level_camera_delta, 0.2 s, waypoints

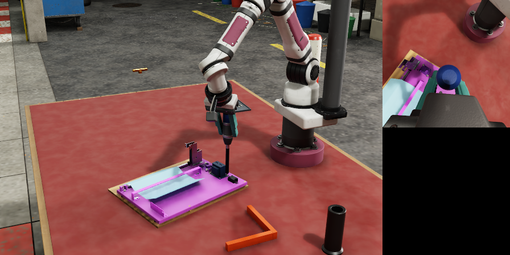R 95 534 1251, 19 88 43, 91 0 -41, 30. Camera 1456, -1 38 92, 100 2 0

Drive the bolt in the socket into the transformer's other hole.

R500497501500500501470
